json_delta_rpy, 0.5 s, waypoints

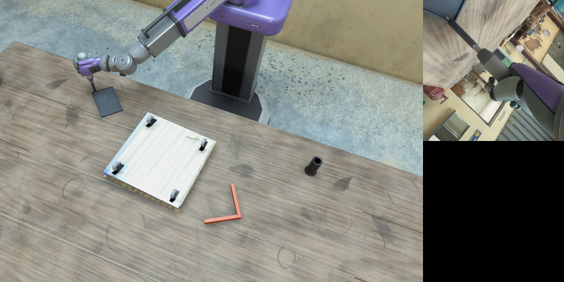R 537 -525 159, -40 -92 -4, 90 -39 -19, 0, tips 35 65 101, 19 32 75, 6 29 74, -9 26 68, -20 27 70. Base. Camera 1275 283 1107, -51 -14 -85, -35 94 5

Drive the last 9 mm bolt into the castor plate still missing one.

{"arm": {"position": {"x": -11.4, "y": 7.0, "z": 0.8}, "rotation": {"roll": 0.4, "pitch": 0.0, "yaw": -13.7}, "thumb": {"thumb_x": -0.8, "thumb_y": 2.2, "thumb_z": -0.2}, "index": {"index_x": 0.6, "index_y": -0.3, "index_z": -1.5}, "middle": {"middle_x": -0.2, "middle_y": 0.0, "middle_z": 0.6}, "ring": {"ring_x": -0.7, "ring_y": 3.1, "ring_z": -15.9}, "little": {"little_x": 2.2, "little_y": 0.0, "little_z": -18.0}}}
